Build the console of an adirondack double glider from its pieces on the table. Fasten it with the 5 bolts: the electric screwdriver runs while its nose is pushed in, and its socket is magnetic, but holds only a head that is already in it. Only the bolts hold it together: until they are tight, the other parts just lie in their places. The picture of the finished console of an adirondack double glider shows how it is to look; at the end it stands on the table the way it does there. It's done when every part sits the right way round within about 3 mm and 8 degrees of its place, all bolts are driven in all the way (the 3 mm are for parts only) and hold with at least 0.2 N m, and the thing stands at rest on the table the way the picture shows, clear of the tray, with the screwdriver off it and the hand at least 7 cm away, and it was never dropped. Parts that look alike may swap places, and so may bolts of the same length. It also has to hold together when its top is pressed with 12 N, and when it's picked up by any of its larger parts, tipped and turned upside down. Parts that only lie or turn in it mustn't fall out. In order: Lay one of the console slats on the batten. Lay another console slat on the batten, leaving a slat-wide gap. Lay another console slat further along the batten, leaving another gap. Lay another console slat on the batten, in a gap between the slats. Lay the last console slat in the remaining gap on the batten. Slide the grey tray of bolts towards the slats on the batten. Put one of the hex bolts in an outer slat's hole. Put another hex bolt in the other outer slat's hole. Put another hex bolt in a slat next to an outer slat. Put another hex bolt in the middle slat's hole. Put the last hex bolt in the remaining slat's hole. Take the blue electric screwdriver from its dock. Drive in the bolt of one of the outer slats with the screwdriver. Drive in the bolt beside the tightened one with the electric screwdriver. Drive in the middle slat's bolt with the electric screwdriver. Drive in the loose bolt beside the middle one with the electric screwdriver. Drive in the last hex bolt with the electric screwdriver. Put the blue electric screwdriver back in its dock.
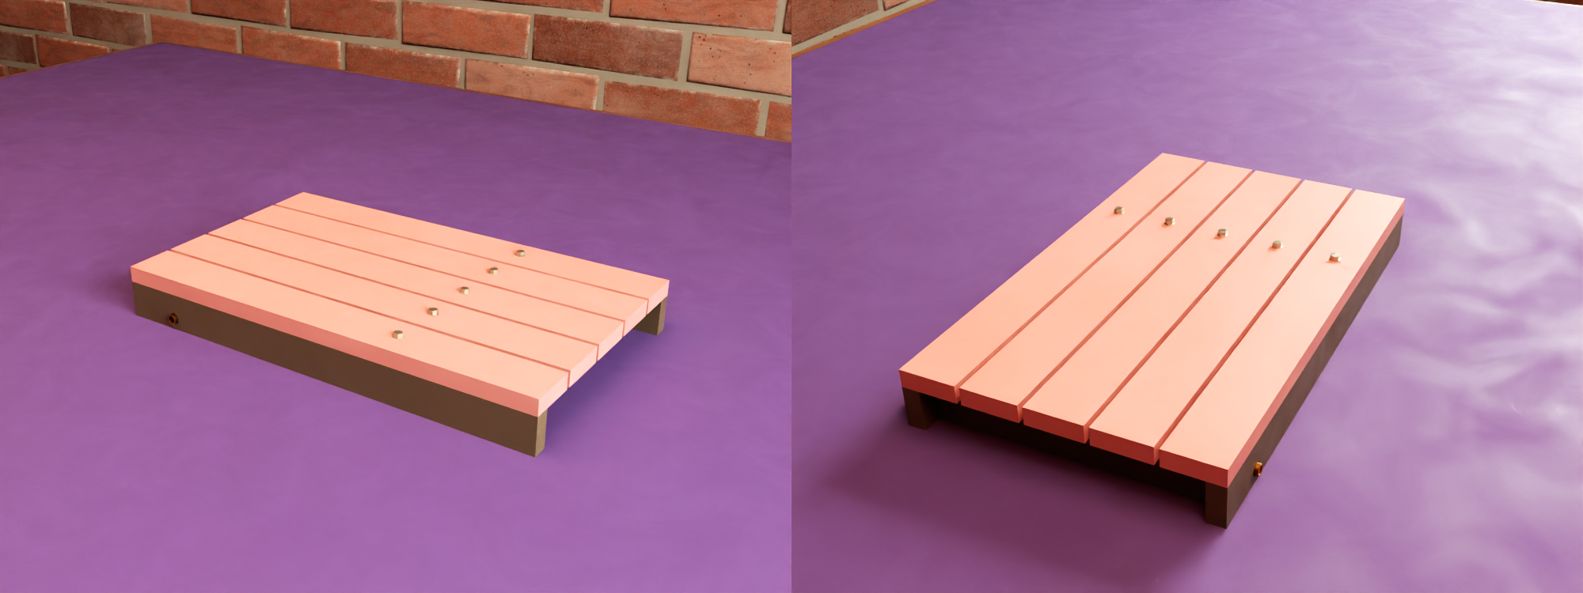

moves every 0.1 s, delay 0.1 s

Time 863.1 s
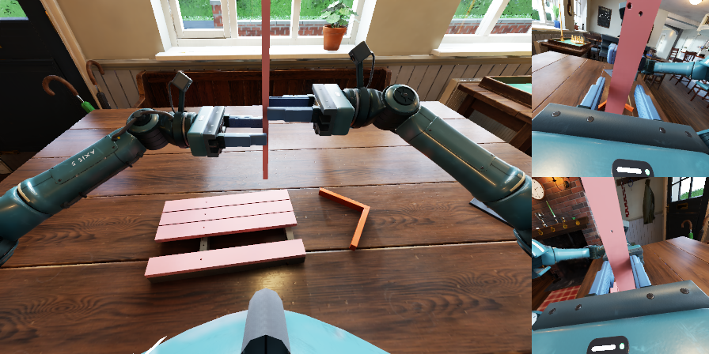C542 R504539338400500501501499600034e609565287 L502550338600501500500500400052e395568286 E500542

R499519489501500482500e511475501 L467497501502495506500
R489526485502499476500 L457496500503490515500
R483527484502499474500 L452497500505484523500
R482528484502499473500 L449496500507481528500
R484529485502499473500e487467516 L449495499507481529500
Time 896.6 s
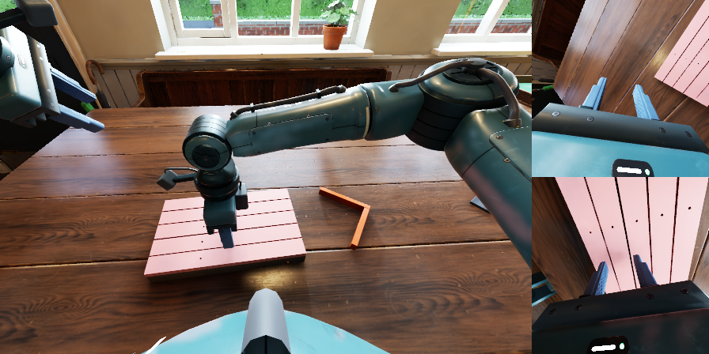C542 R482592313500600500486500599054e557525310 L426542338512576563537556426048e368535261 E500542

R544489508500496500540e544492495
R551498509500495500540
R552502510500496500533
R552503509500496499500
R553501508500495499500e547501483
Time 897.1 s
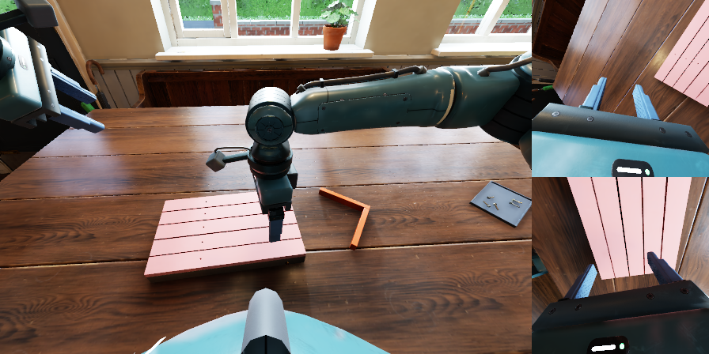C542 R507588317500600500480500598099e583525304 L425542338512576563537556426048e368535261 E500542

R553501507500495500500
R554503508500496500500
R553504508499496499500 L500501500
R552502508499496499500e537504472
R552501508500496500500
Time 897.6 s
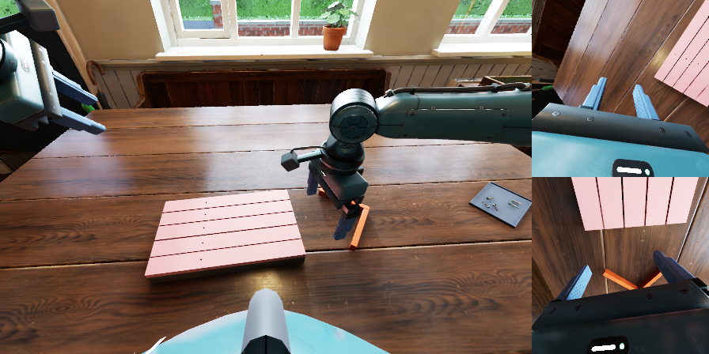C542 R539589320500600500470500595110e610527291 L428542336511576563538556426048e371534257 E500542

R553500508500495500500
R553501508500495499500
R551503508500496500500
R553503509500496500500e521505470
R556503510500496499500
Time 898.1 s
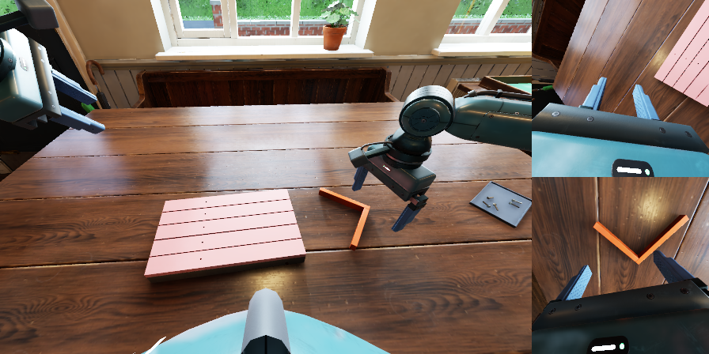C542 R565591325499600500463500593110e622532273 L425543338512576563537556426048e368535261 E500542

R554503510501496499500
R554505509500495500500
R552505508500495500500
R551504508500496499500
R553502509500496499500e505501487
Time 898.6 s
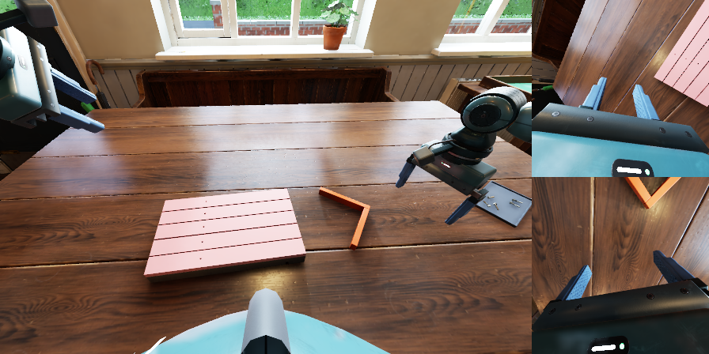C542 R594592329500600500455499589110e628535261 L425542338512576563537556426048e368535261 E500542

R553500509500495500500 Le500497499
R552498509501495500500
R551498507501496500500
R548500507500496499500
R544501508500496499500
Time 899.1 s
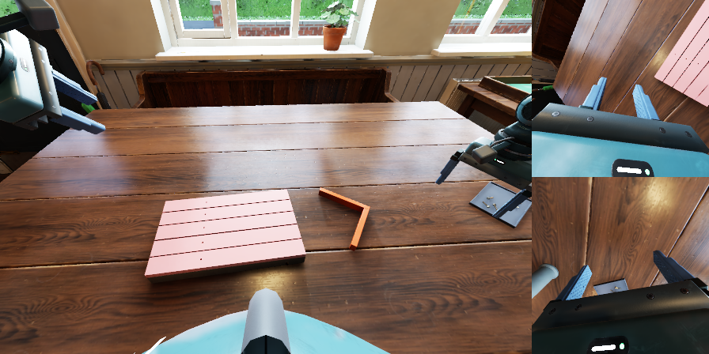C542 R626592334499600501447499585110e633535259 L428542336511576564538556426048e371534257 E500542

R533502507500497499500
R521502505501498500500
R509501503
R503500501
R500500500500500499500
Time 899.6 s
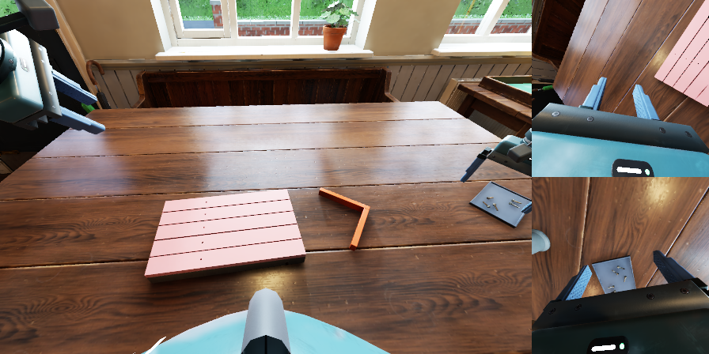C542 R639592336499600501443498582110e632535261 L428542336511576563538556426048e371534257 E500542

hold
hold
B500497500
B501490500
B501482500
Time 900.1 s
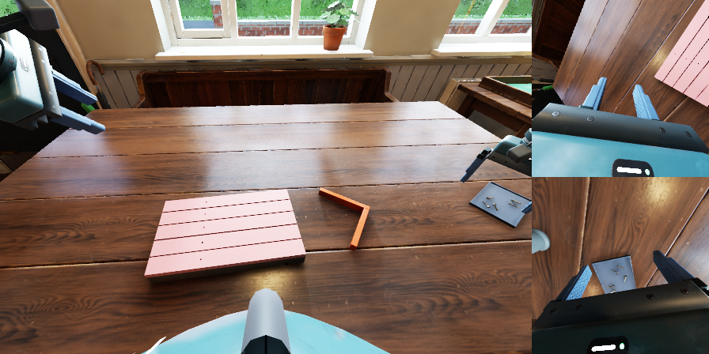C542 R639592336500600501443499582110e634535261 L429542336511576563538556426048e373534257 E500542

B501475500
B502471500
B502471500
B502475500
B501482500
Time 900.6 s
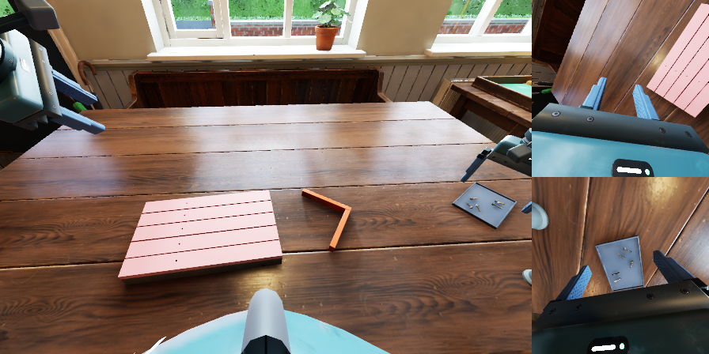C542 R642591333500600501443499582110e637534258 L432540331511577563538556426048e376533252 E500542

B500491500
hold
hold
hold
hold
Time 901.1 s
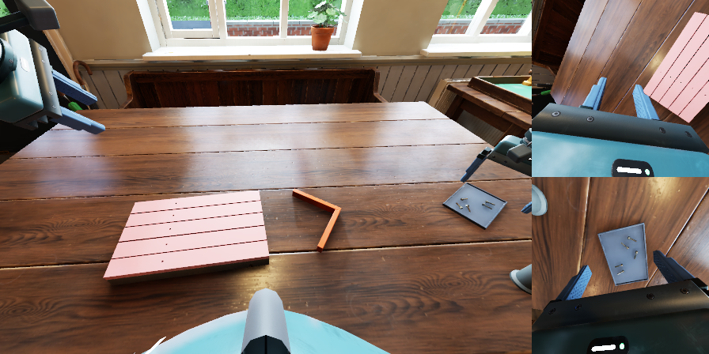C542 R638593340500600501442499582110e632535265 L427542337510576564538556427048e371534258 E500542

hold
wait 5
R501500501
R503500504
R506502509
R509506514
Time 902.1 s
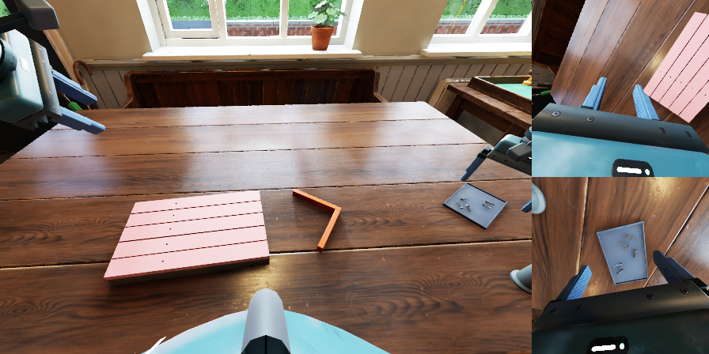C542 R639593342500600501442499582110e631535267 L427542337510576564538556427048e371534258 E500542

R510512515
R506518510
R503521504
R501517501
R500512501
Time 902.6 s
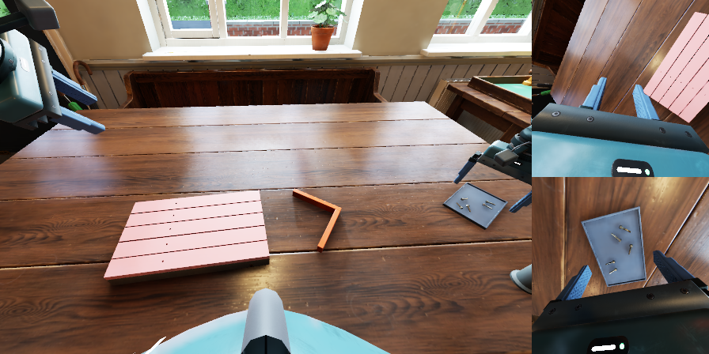C542 R642602347500600501442499582110e628538273 L427542337510576564538556427048e371534258 E500542

R500506500
hold
hold
hold
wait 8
R500502500
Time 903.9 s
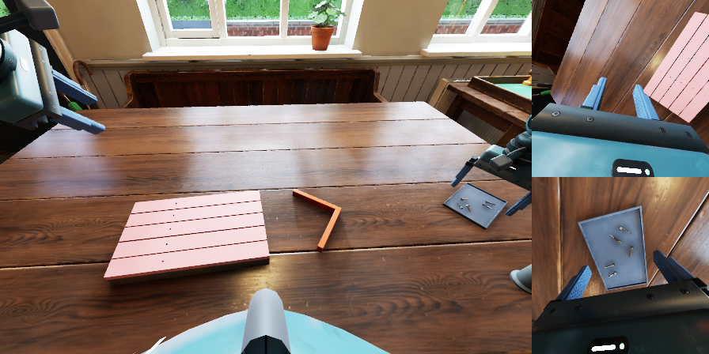C542 R642603347500600501442499582110e628539273 L427542337510576564538556427048e371534258 E500542

R500507499500501500500
R500510499
R500509499
R500507500
R500506499
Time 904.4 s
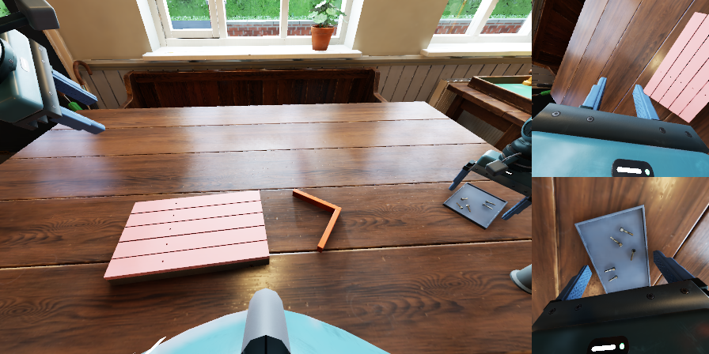C542 R642607346500600501443499582110e628540273 L427542337510576564538556427048e371534258 E500542

hold
R501501500
hold
R500500500500500500470
hold
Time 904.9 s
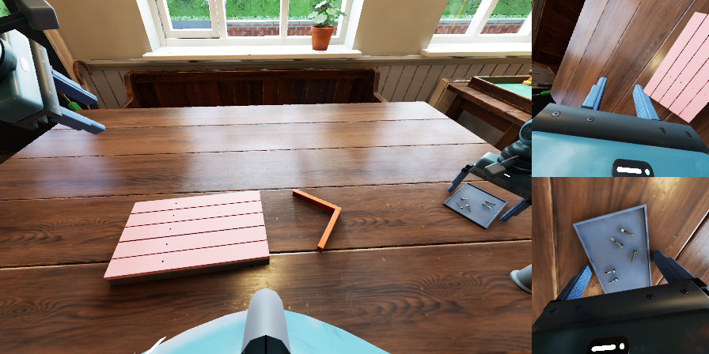C542 R642608346500600501443499582107e628540273 L427542337510576564538556427048e371534258 E500542

hold
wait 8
R500499500
R500495500
R497491501
R487489504
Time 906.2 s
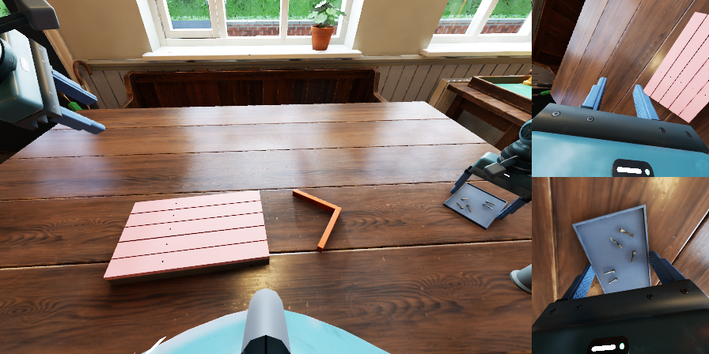C542 R642608346500600501443499582096e628540273 L428542337510577563538556426048e371534258 E500542

R476490508
R470491508e497494505
R467493507
R467495508
R468496510
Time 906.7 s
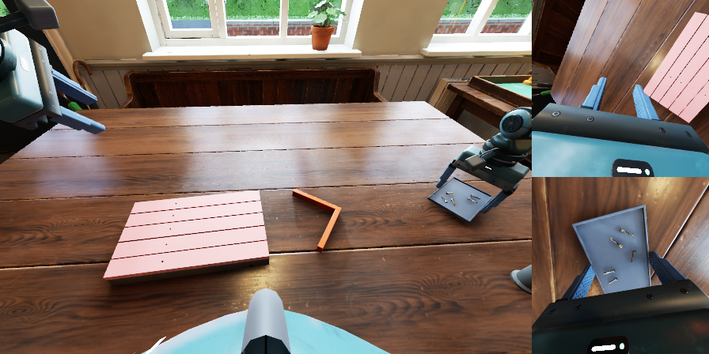C542 R628605349500600501443499582096e627538275 L427542337510577564538556426048e371534258 E500542

R468497510
R468497509
R470497508e492496512
R470497508
R470497509
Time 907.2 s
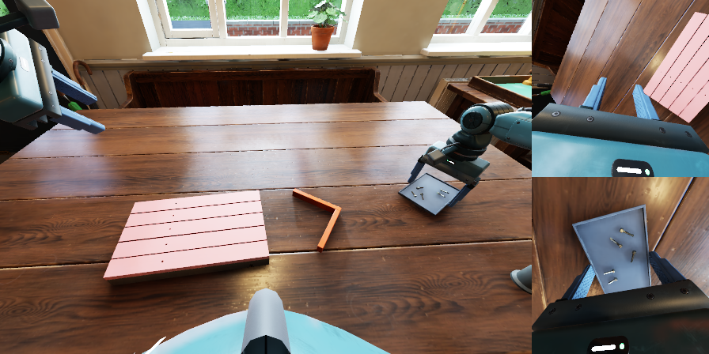C541 R611606354500600501444499583096e622538281 L427542339511577563538556426048e371535260 E500542

R469497510
R468497510
R468496510
R468496510
R467496509e485497516
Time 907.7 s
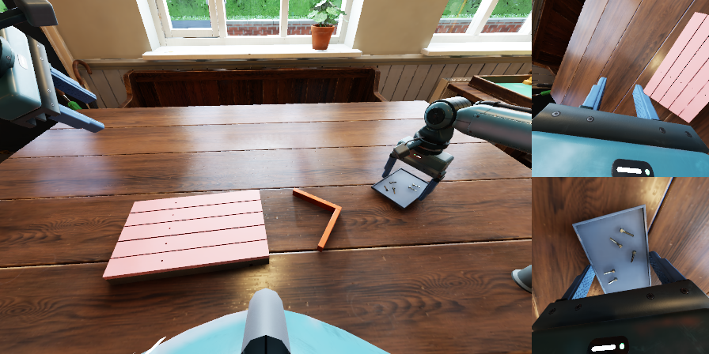C541 R594605360500600501444499583096e615537289 L427541339511577563538556426048e371534260 E500542

R468497508 Le500498499
R468496508
R468496508
R468497509
R468496510
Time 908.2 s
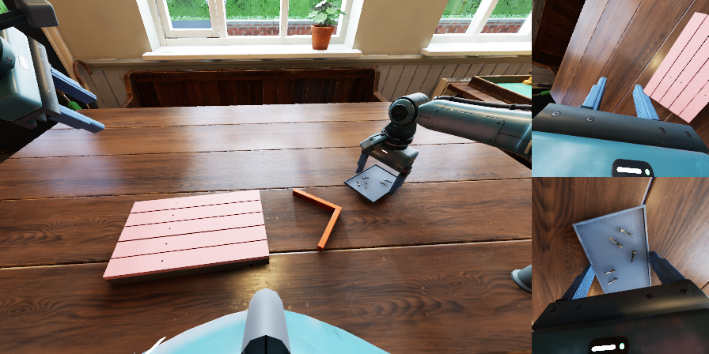C541 R576605364500600501444499583096e606537298 L427542339511577563538556426048e371534260 E500542

R469495510
R468495509
R470495508e479498513
R475498506
R483500504
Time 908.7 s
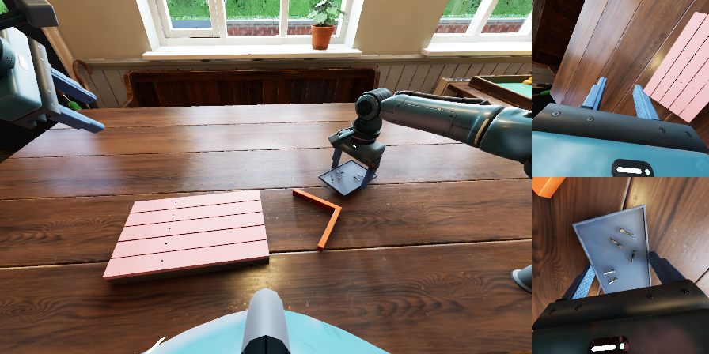C541 R559604369500600501444499583096e595537305 L427542339511577563538556426048e371534260 E500542

R492503502
R498503501
R499504500
R499503500
R500500500
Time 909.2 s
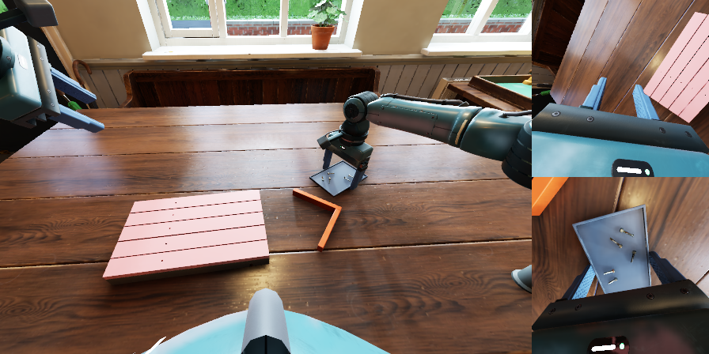C541 R556608370500600501444499583096e593539306 L427541339511577563538556426048e371534260 E500542

hold
hold
hold
R500501500500500500514
hold
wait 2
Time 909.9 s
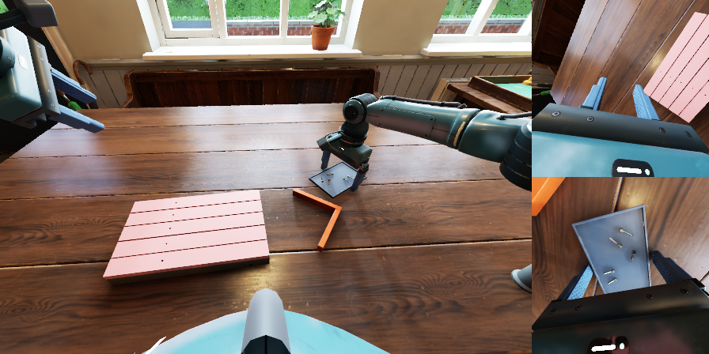C541 R556608371499600501443498582110e593539306 L427541339511576564538556426048e371534260 E500542

hold
hold
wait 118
R500498499
R500493499
R500484500e501489500
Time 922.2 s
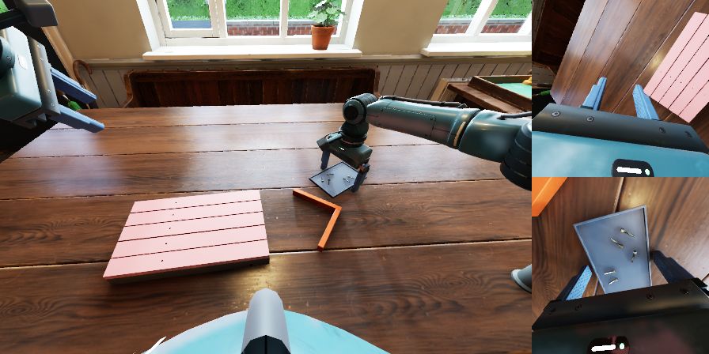C541 R556607370500600501444499583110e594539306 L427541339511576563538556426048e371534260 E500542

R499474500 Le500499500
R497470500499495501460
R495474500496486502460e494490502
R493479502495477503460
R492490501494471504460
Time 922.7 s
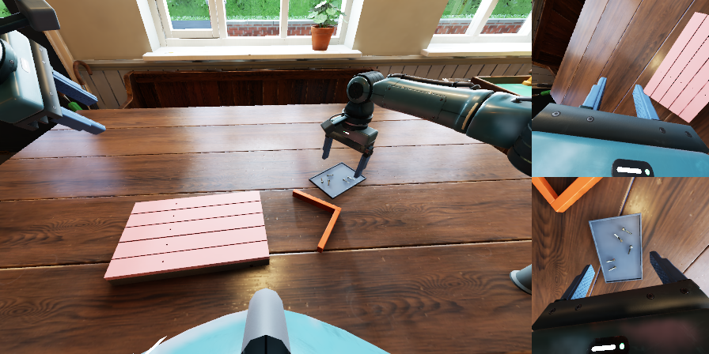C542 R554594370497600497428500569089e592534307 L427542337510576564538556427048e371534258 E500542

R491499500493468505460
R490501500493469504460
R491505499495475503460
R494515497497485502460
R498520497499493501467
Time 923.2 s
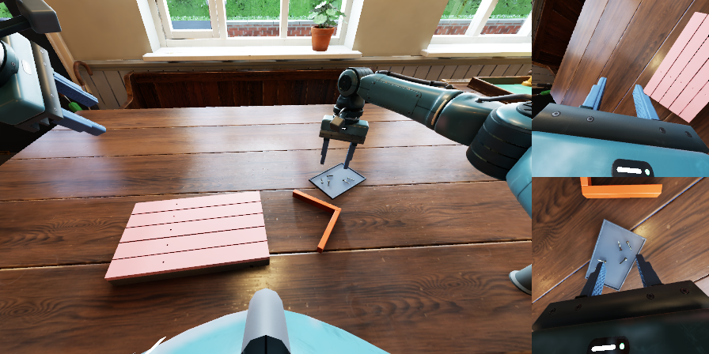C542 R550597370495599484404500528044e583538310 L427543337510576564538556427048e371534258 E500542

R499519498500497501500e500506500
R499512499 Le500502501
R499506499e500501500
Le501505503
Re500497500
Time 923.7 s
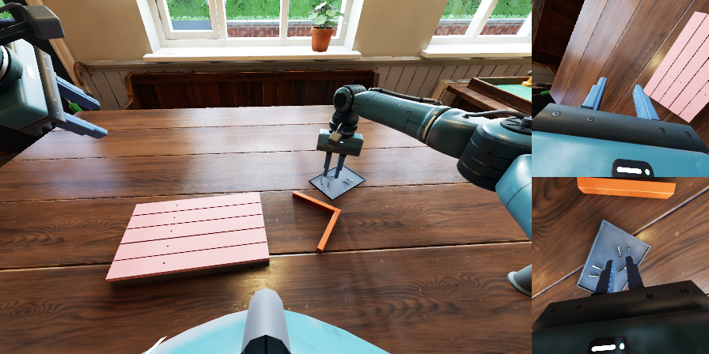C542 R549603369495599484403499525020e583542310 L427544337510576564538556427048e371535258 E500542

Le501504502
Re499497500
Le501504502
Re499497500
Le501504502
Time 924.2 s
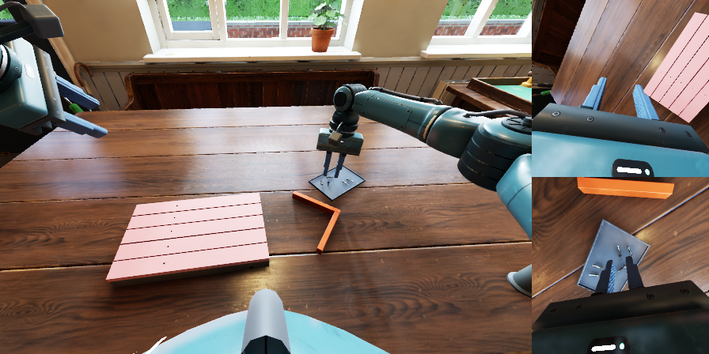C541 R549604369495599484403499526020e583542310 L427544337510577563538556426048e371535258 E500542

Re499496500
Le501504502
Re499497500
Le501504502
Re499497500
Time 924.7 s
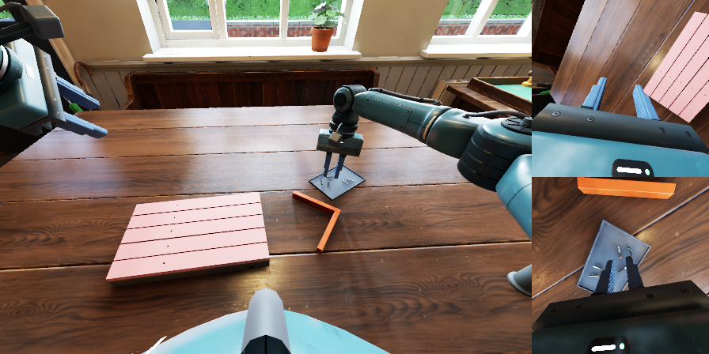C542 R549603369495599484403499526020e583542310 L427544337510576564538556427048e371535258 E500542

Le501504502
Re499497500
Le501504502
Re499496500
Le501504502
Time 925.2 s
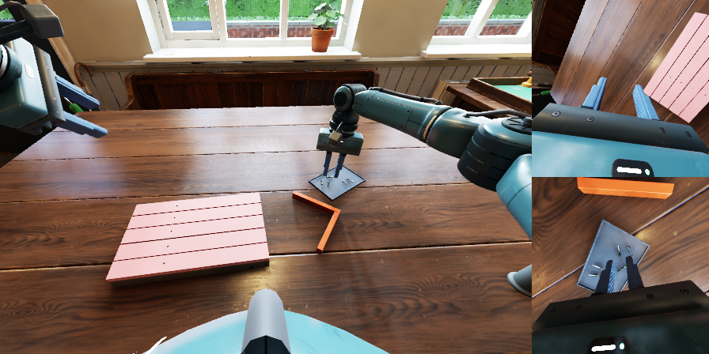C541 R549604369495599484403499526020e583542310 L427544337510577563538556426048e371535258 E500542

Re499497500
Le501504502
Re499497500
Le501503501
Re499497500
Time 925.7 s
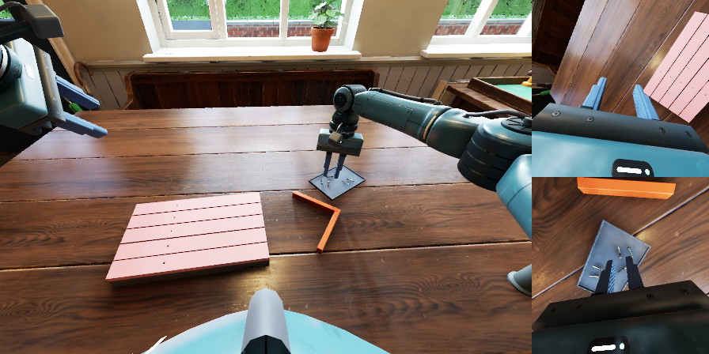C542 R549603369495599484403499526020e583542310 L427544337510576564538556427048e371535258 E500542

Le501504502
Re499496501
hold
hold
hold
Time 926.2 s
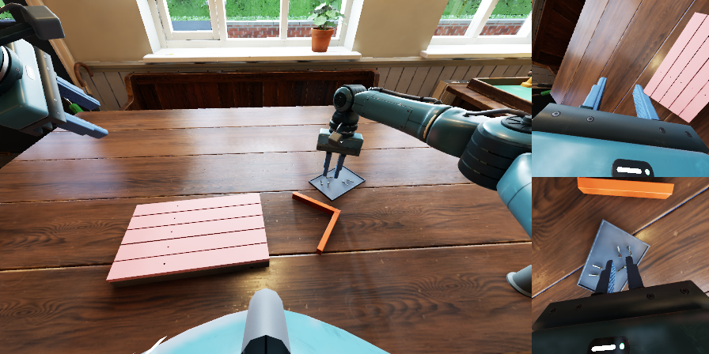C542 R548604368495599484403499526020e582542309 L426544337511576564538556426048e370535257 E500542

hold
hold
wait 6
R500501499500500500489
R499505498
R499510497
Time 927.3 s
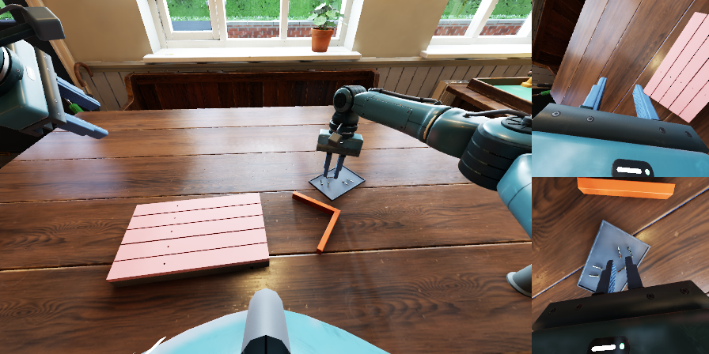C542 R548605368495599484403499526009e582542309 L426544337511576564538556426048e370535258 E500542

R499512497
R500511498
R500508499
R500505499
hold
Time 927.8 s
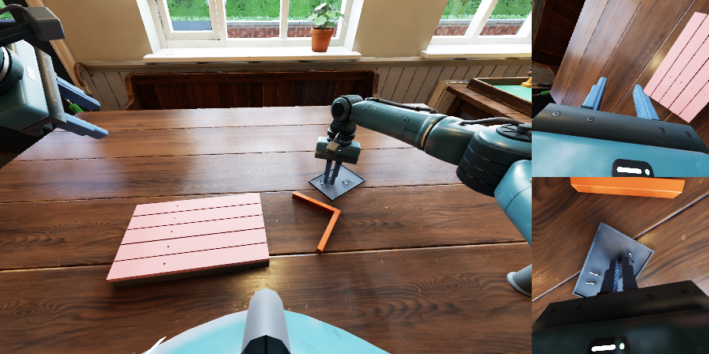C542 R548610367495599484403499526008e583545309 L426544337511576564538556426048e370535258 E500542

hold
R500501500500500500491
hold
hold
hold
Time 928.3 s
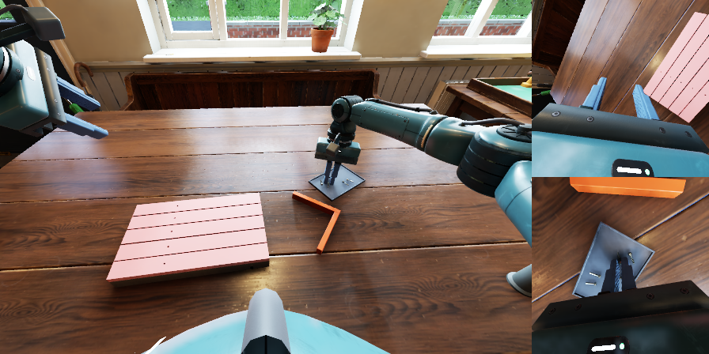C542 R548610367495599484403499526006e583545309 L426544337511576564538556426048e370535258 E500542

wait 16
R500500499
R499494499
R498486499
R492473498501498502500
R484466495503495504500
R469474490508490508500e514487495
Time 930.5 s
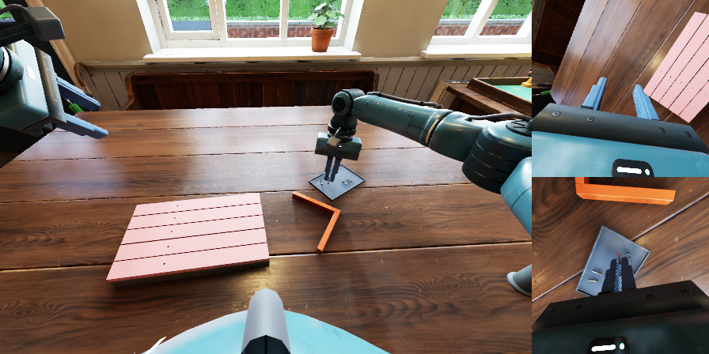C542 R546602366493599485403497523006e587540309 L427544337510576564538556426048e371535257 E500542

R456486486511486513500
R449492484513484515500
R448494484514484515500e509504496
R448494484514484514500 Le501503502
R448496484515484513500e502507499
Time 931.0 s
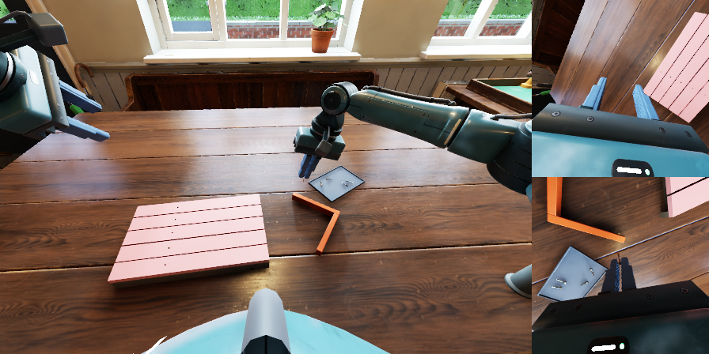C542 R520595358472596503404472494006e591542305 L426545337511576564538556426048e369535257 E500542

R448498484516484513500
R448494485518485512500
R448495484518486511500
R446493485519486511500e487506505
R447494485520487510500
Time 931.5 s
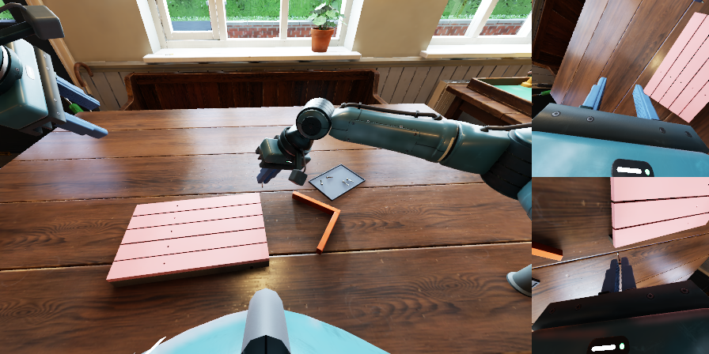C541 R493592349448583521419461456006e589545308 L427544337510576564538556427048e371535258 E500542

R448495484521487509500
R449494483522488508500
R448491483522489508500
R450491483522491507500
R451492483523491507500
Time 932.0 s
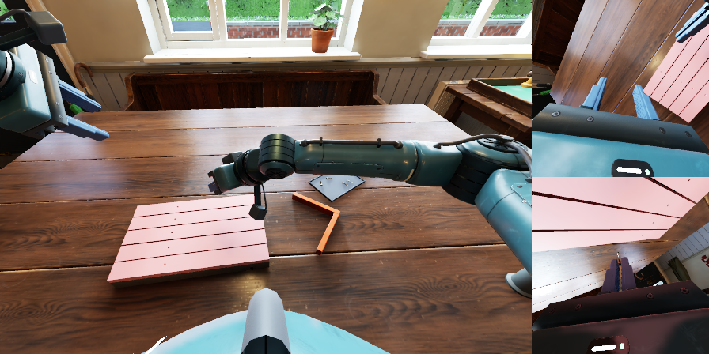C542 R463589339430562536438473426006e574552310 L426545337511577563538556426048e369535257 E500542

R453493484524492506500
R456495485522493506500
R468505489516495505500
R482515494510497503500
R493518498
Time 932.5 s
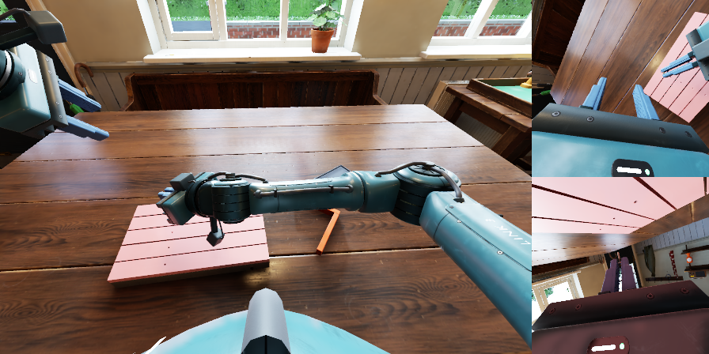C542 R442588332420539545450497414006e560565308 L426545337511576564538556426048e370535257 E500542

R499516500
R501510500
hold
hold
hold
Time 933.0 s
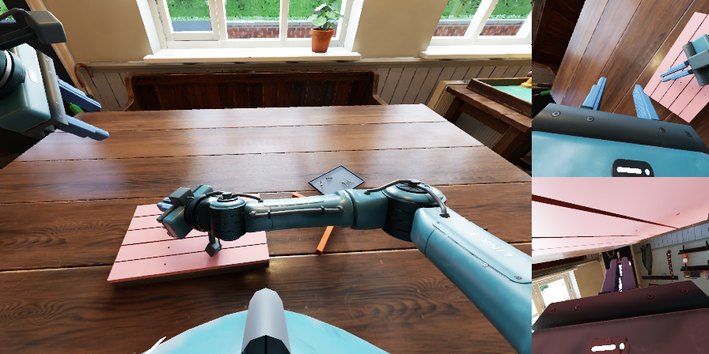C542 R441594331419538546450499413006e560569307 L426545337511576564538556426048e369535257 E500542

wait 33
R502501503
R504503508
R506504511
R507503512
R506504510
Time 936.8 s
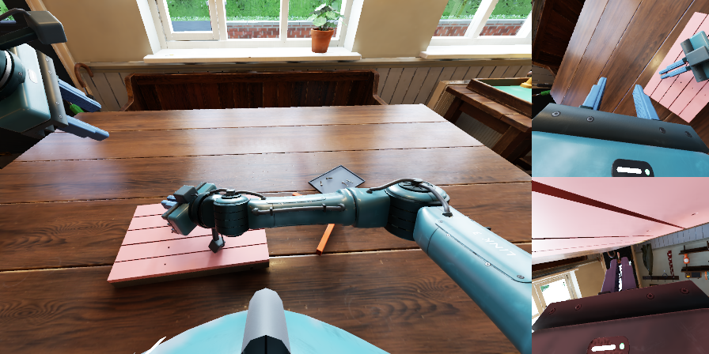C542 R443595335419538546450499413006e562568307 L426545337511576564538556426048e370535257 E500542

R504505507
R502505503
R501505501
R501504500
R501503500
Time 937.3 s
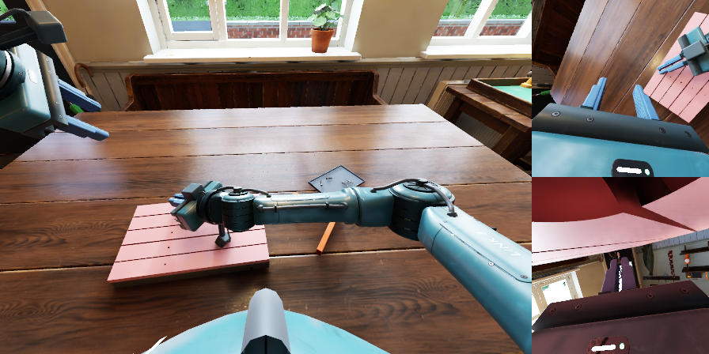C542 R444597337419538546450499413006e563569307 L426545337511576564538556426048e370535257 E500542

R500502500
R499502500
hold
R499501499
R500501499
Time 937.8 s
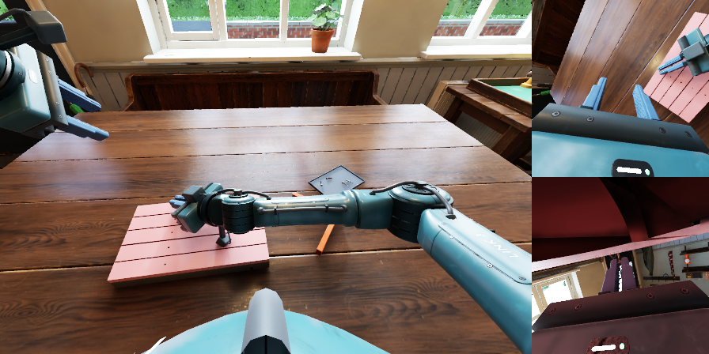C542 R444598337419538546450499413006e563570307 L426545337511576564538556426048e369535257 E500542

R501501500
R501501501
hold
R500501501
R500502500
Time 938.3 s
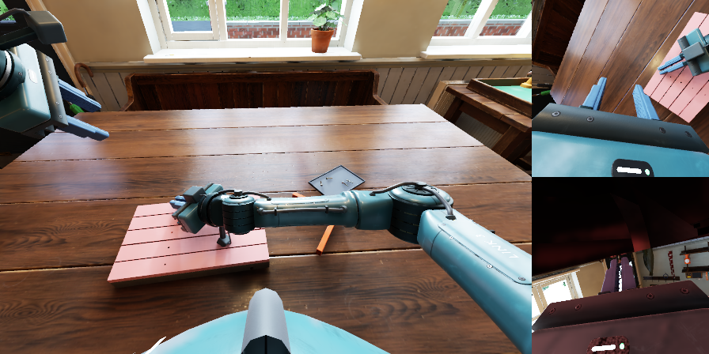C542 R444599337419538546450499413006e563570307 L426545337511576564538556426048e369535257 E500542

hold
hold
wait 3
R500500500501500500514
R500500500501500500507
hold
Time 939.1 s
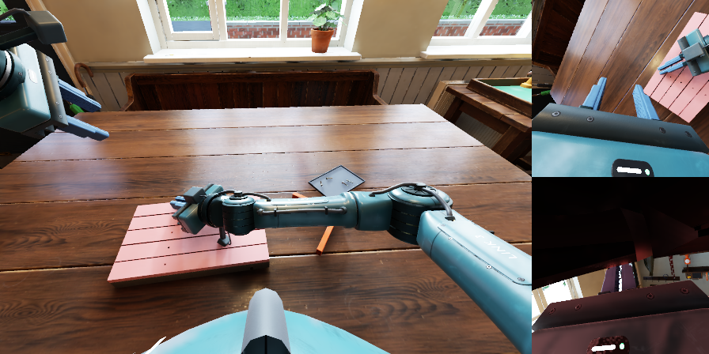C542 R444599337419537546450500413014e563570306 L426545337511576564538556426048e370535257 E500542

hold
hold
hold
hold
hold
